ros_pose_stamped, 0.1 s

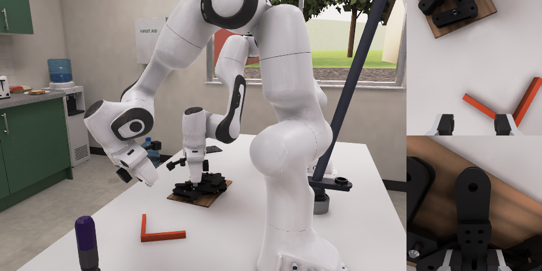R 440 13 46, 0 0 -100, 40 -92 0, 21. L 506 276 149, -25 -43 -87, -87 50 0, 40. Camera 18 1080 545, 33 -91 -26, -94 -34 -1
right_pose: {position: {x: 0.4398, y: 0.0130, z: 0.0463}, orientation: {x: 0.979, y: 0.203, z: -0.001, w: 0.000}}
right_gripper: {position: 0.0213}
left_pose: {position: {x: 0.5063, y: 0.2761, z: 0.1492}, orientation: {x: 0.484, y: -0.837, z: 0.129, w: 0.222}}
left_gripper: {position: 0.0398}

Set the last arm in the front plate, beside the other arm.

right_pose: {position: {x: 0.4401, y: 0.0129, z: 0.0463}, orientation: {x: 0.979, y: 0.203, z: -0.001, w: 0.000}}
right_gripper: {position: 0.0353}
left_pose: {position: {x: 0.5063, y: 0.2760, z: 0.1493}, orientation: {x: 0.484, y: -0.837, z: 0.129, w: 0.222}}
